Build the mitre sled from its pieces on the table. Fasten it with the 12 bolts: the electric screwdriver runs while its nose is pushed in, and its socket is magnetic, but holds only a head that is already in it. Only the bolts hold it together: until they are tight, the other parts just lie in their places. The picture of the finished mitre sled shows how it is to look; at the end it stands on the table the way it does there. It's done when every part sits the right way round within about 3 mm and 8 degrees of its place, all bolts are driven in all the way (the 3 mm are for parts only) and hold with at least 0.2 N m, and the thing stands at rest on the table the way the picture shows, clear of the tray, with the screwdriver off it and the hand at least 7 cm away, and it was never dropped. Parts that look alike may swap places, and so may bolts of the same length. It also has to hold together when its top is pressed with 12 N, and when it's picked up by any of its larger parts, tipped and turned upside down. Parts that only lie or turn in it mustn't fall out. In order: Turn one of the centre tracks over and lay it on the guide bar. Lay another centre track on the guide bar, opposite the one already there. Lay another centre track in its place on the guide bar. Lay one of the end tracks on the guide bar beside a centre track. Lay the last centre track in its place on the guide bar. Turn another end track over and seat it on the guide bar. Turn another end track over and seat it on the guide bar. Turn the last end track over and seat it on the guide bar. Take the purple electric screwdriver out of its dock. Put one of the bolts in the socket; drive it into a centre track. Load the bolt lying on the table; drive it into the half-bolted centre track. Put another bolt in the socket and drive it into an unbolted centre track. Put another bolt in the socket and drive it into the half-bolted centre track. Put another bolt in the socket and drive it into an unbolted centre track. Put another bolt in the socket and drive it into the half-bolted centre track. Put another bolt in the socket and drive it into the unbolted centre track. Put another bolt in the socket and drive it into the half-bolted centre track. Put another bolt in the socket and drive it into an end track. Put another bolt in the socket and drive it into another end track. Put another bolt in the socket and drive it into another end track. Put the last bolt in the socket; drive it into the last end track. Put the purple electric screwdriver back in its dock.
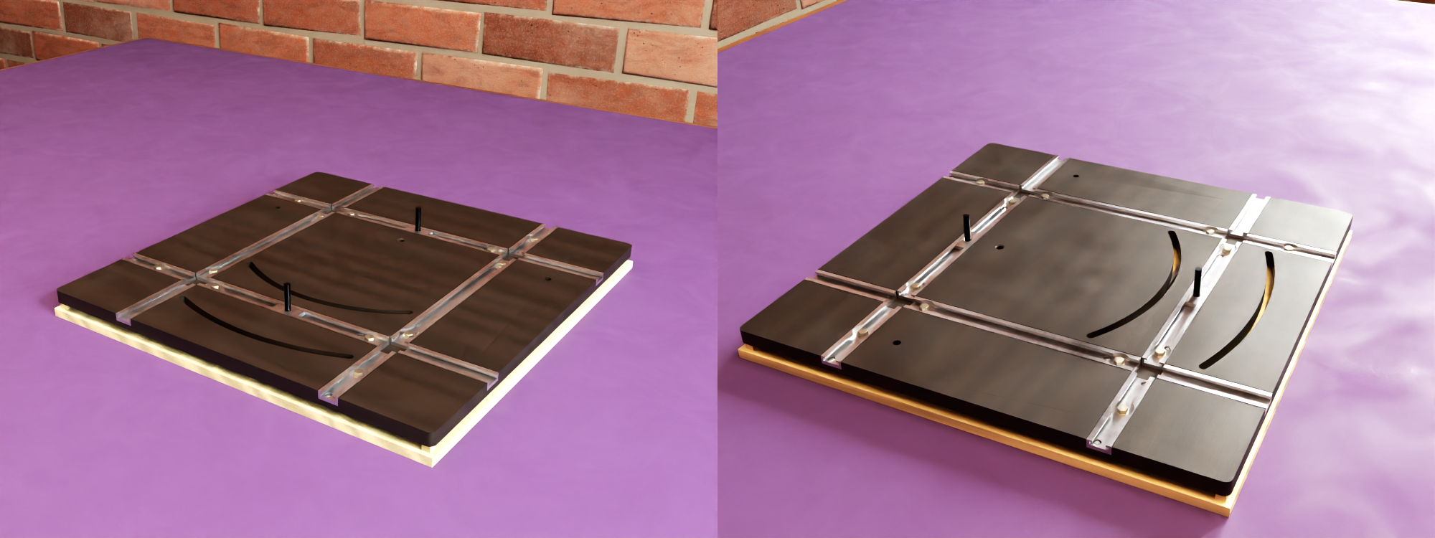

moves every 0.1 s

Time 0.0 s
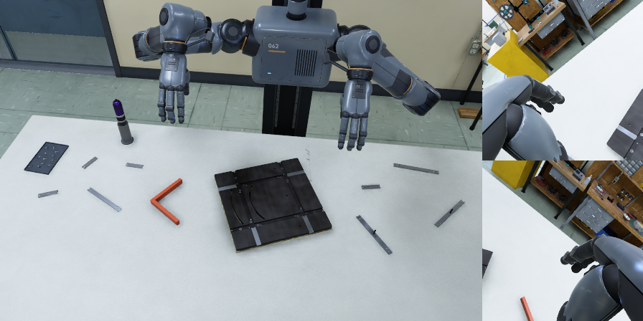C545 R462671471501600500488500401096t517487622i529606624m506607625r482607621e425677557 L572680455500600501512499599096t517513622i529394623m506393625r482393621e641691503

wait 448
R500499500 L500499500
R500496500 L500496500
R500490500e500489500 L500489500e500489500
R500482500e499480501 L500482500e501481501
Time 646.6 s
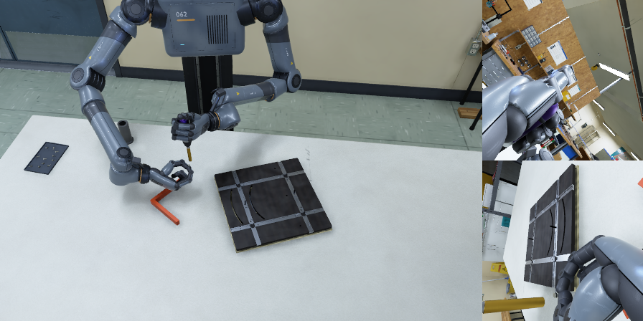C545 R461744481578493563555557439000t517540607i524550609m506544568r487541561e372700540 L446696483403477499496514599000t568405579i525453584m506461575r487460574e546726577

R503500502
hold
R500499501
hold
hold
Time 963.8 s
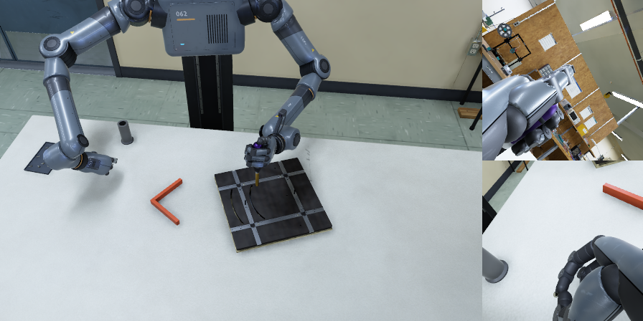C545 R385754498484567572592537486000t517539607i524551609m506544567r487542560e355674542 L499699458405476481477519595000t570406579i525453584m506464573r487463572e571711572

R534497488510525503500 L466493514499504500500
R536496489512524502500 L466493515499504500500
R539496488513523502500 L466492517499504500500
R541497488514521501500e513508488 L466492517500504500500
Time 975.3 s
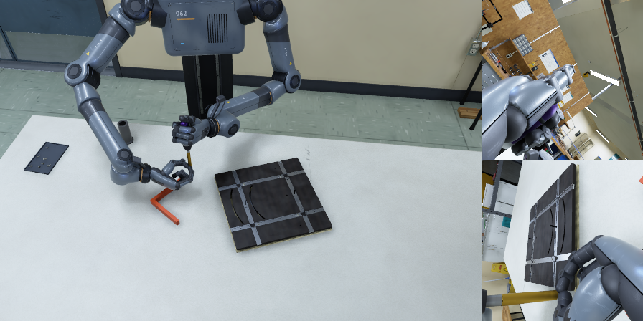C545 R461744481578493563555557439000t517539607i524550609m506544567r487542560e371693536 L446699483403474499493522597000t569406579i525453584m506464573r487463572e546725576

hold
L501499500
hold
L500500500
hold
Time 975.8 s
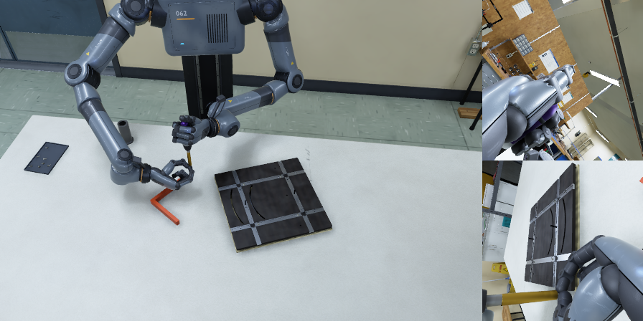C545 R461744481578493563555557439000t517539607i524550609m506544567r487542560e371693536 L446699483403474499493522597000t569406579i525453584m506464573r487463572e548724574

hold
L500499501
hold
Rt501501500i500498499
Rt500499500i500501500
hold
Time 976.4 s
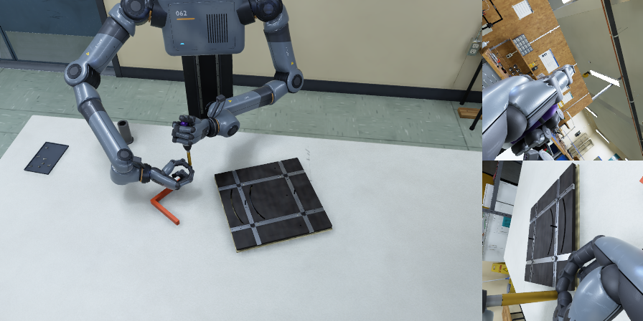C545 R461744481578493563555557439000t517539608i524551609m506544567r487542560e371693536 L446698483403474499493522597000t569406579i525453584m506464573r487463572e548724574

Rt500498500i500502500
Rt500497500i500503500
Rt500495500i500505500
Rt501492500i501508500m500500503r500499503
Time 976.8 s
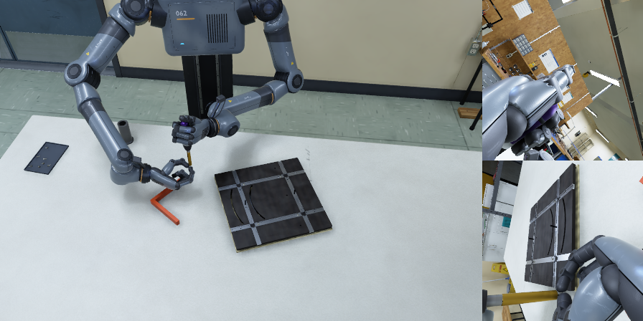C545 R461744481578493563555557439000t517536608i525554609m506544567r487542560e371693536 L446699483403474499494522597000t569406579i525453584m506464573r487463572e548724574

Rt501494500i501506500m500500505r500499505
Rt500498500m500500506r500499505
R500500501t500502500r500500504
Rt500502500m500500503r500500502 L500498500
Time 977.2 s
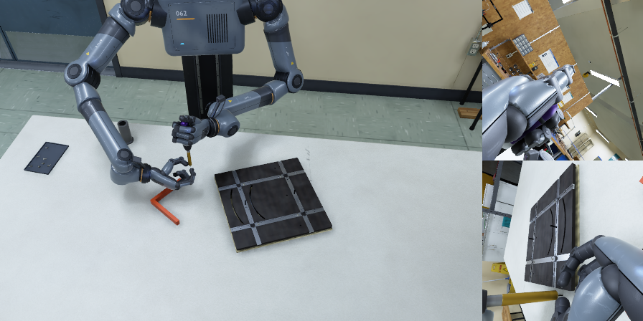C545 R461744481578493563555557439004t517532608i525560609m506544573r487540565e371693536 L446699483403474499493522597000t569406579i525453584m506464573r487463572e548724574

L500496500
L500493500
Rr500500501 L500492500
L500493500
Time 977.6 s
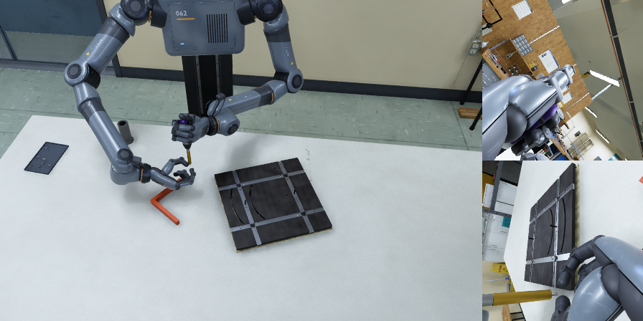C545 R461744481578493563555557439002t517533608i525560609m506544575r487541566e371693536 L446696483403474499494522597000t569406579i525453584m506464573r487463572e547724574

L500494500
hold
hold
hold
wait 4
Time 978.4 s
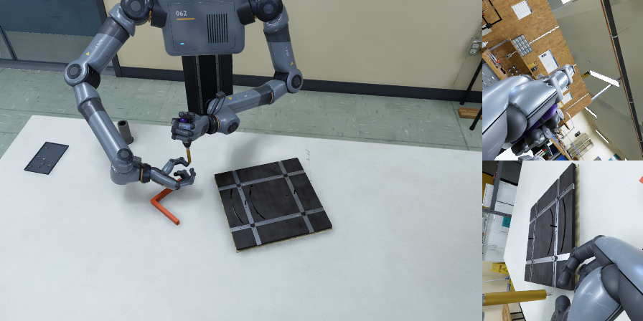C545 R461744481578493563555557439002t517533608i525560609m506544575r487541567e371693536 L446695482403474499493522597000t569406579i525453584m506464573r487463572e547724574

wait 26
L500499501
L502499501
R500500500 L505499500
R498500498 L507499500
R495501497 L508499500500499500500
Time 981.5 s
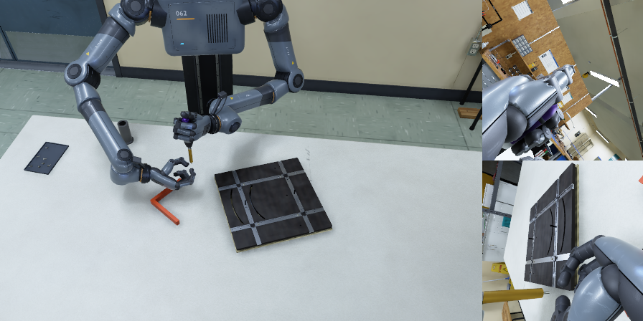C545 R461744481578493563555557439002t517533608i525560609m506544575r487541567e371693536 L448695483403474499493522597000t569406579i525453584m506464573r487463572e549724574

R490501495499497501500 L512500500500498499500
R484502495498494502500 L515499500500498499500
R477502495496489504500 L517498500500498500500
R472502497494484505500e511490483 L519500500500498500500
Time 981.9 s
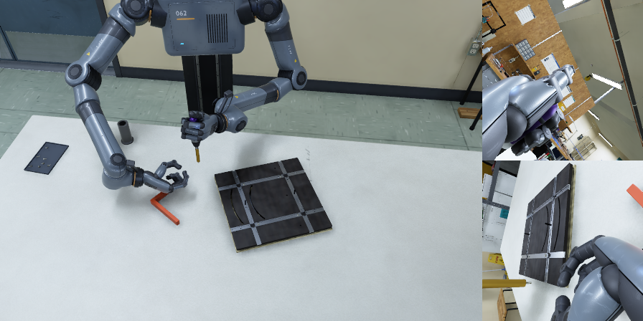C545 R453745479572497570559557442002t517533608i525560609m506544575r487541567e373692533 L454695482404474496491522597000t569406579i525453584m506464573r487463572e552723577

R466502501493479506500 L522500500500498500500
R463502506491475507500 L524499499499498500500
R463502508489473506500 L525500500499497499500
R463503509488473505500 L526501501500497499500
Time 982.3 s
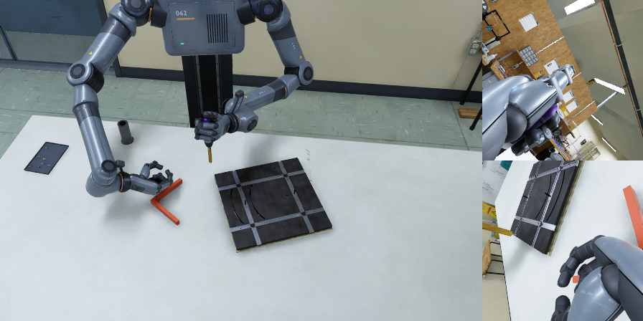C545 R437747482543513589571556457002t517533608i525560609m506544575r487541567e378687526 L465695482404474493487522597000t569406579i525453584m506464573r487463572e559720581

R462502509488472504500 L527502501500497500500
R462501508488472502500 L527503501500497500500
R463501508488472501500e501489493 L527503500500497500500
R464501509488472500500 L527503499500497500500
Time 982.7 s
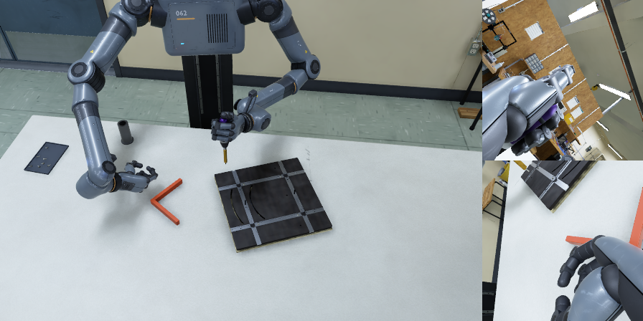C545 R419749486505532595582553478002t517533608i525560609m506544575r487541567e380683522 L477696482404474488482522596000t569406579i525453584m506464573r487463572e565717586

R463501510487472499500 L527503499500497500500
R462501510487472498500 L527504499500498500500
R461502512488472497500 L527505499500497500500
R462501513489473495500 L526505500500497499500
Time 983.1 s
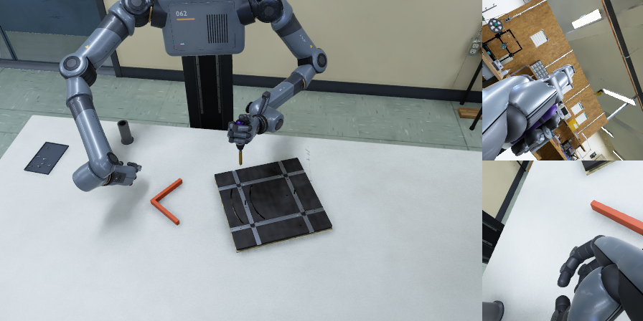C545 R401750490468549581587549505002t517533608i525560609m506544575r487541567e373680525 L489698481405474484478522595000t569406579i525453584m506464573r487463572e571713589

R462501512490473494500 L525505500500497499500
R461502512491473493500e478487515 L525504500499497500500
R460502512491473492500 L526505500500497500500
R461501512492473491500 L527506500500497500500
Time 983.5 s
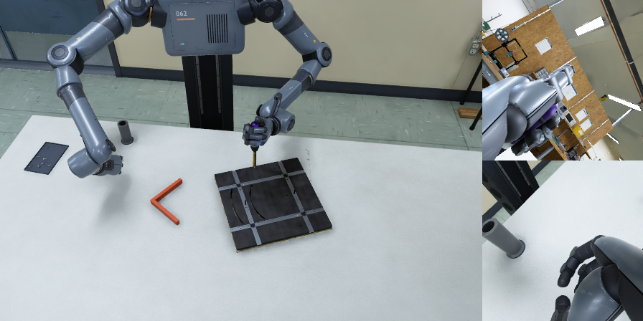C545 R383752494446565554584542533002t517533608i525560609m506544575r487541567e362674533 L501701480406474480474522594000t569406579i525453584m506464573r487463572e576709592

R460501513493472490500 L527505500500497500500
R459502513494473489500 L526504500500497499500
R459502513495473488500 L526506499500497499500
R460501512496473488500 L525506499500497500500
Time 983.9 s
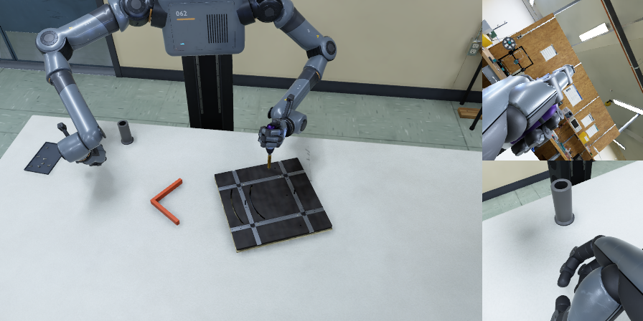C545 R365753499442578523570534563002t517533608i525560609m506544575r487541567e353667544 L513704480407474475469522593000t569406579i525453584m506464573r487463572e580705595

R459501512498473488500 L523506500
R457502512499473488500 L521508500500498500500
R456503512500473488500 L519510500500497500500
R455503511501473488500 L516511500
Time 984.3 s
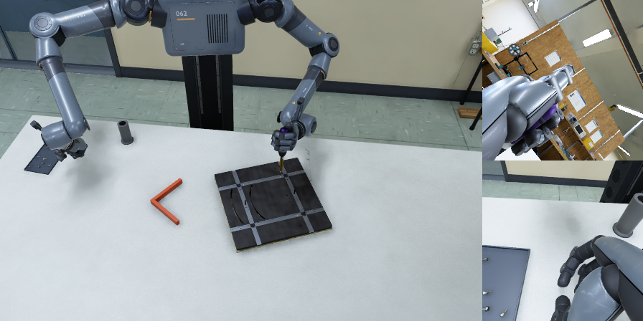C545 R346754504453588498545525586002t517533608i525560609m506544575r487541567e347660554 L523707480408474472466522591000t569406579i525453584m506464573r487463572e582702596

R456504510503473488500 L513510500500499499500
R459505508504474489500 L510509500500499499500
R464507507504477491500 L508509500
R470509507504481493500e499498502 L506508500500499500500
